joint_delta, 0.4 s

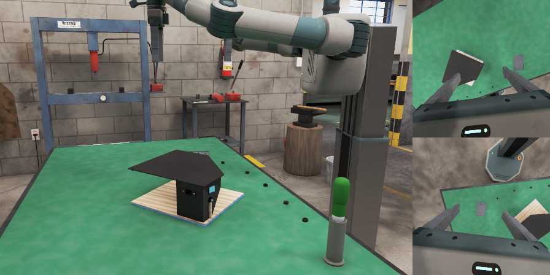R joints 95 54 -60 126 -66 115 -102, 439 -285 482, 0 0 -100, 0 100 0, 128. L joints 96 11 -64 58 80 -116 46, 733 93 486, 0 0 -100, 0 -100 0, 128. Torso joints 793. Base. Camera 579 1355 486, -2 -97 -24, -100 2 0

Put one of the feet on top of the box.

R499500499502499499501500 L481543483581540512553500 T502 B500500500
